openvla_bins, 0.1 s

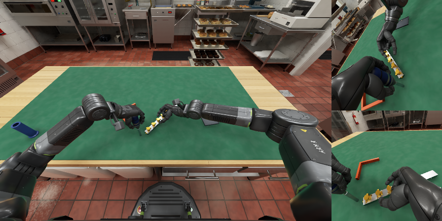R -35 44 637, -68 64 37, -27 -68 68, 23, tips 15 20 125, 15 73 125, 6 43 74, -10 40 66, -21 39 59. L -146 67 558, 0 65 76, -71 54 -46, 32, tips 15 -22 124, 24 -69 125, 6 -69 125, -10 -41 65, -21 -39 59. Base. Head 0 46. Camera 588, 0 -65 -76

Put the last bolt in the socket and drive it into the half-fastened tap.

128 128 128 128 128 128 62 128 128 128 128 128 128 128 128 128 128 128 128 128 128 128 128 128 128 128 128 128 74 128 128 128 128 129 128 128 129 128 128 128 128 128 128 128 128 128 128 128 128
